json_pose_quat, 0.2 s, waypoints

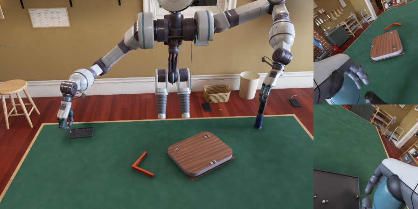R 445 -704 794, 0 0 -100, 94 -35 0, 1, tips 24 43 133, 27 74 136, 9 55 93. L 462 509 980, 3 -4 -100, -83 56 -5, 56, tips 22 -20 153, 34 -96 155, 9 -96 154. Base. Camera 1793 -144 1795, -85 0 -53, 2 100 -3
{"right": {"position": [0.445, -0.704, 0.794], "rotation": [0.002, -0.820, -0.572, 0.001], "gripper": 0.001, "thumb": [0.024, 0.043, 0.133], "index": [0.027, 0.074, 0.136], "middle": [0.009, 0.055, 0.093]}, "left": {"position": [0.462, 0.509, 0.980], "rotation": [0.005, -0.468, 0.883, -0.026], "gripper": 0.056, "thumb": [0.022, -0.020, 0.153], "index": [0.034, -0.096, 0.155], "middle": [0.009, -0.096, 0.154]}, "base": [0.000, 0.000, 0.000]}

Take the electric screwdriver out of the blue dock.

{"right": {"thumb": [0.024, 0.044, 0.133], "index": [0.026, 0.074, 0.135]}, "left": {"position": [0.461, 0.509, 0.947], "rotation": [0.002, -0.469, 0.883, -0.029], "thumb": [0.022, -0.019, 0.153]}}
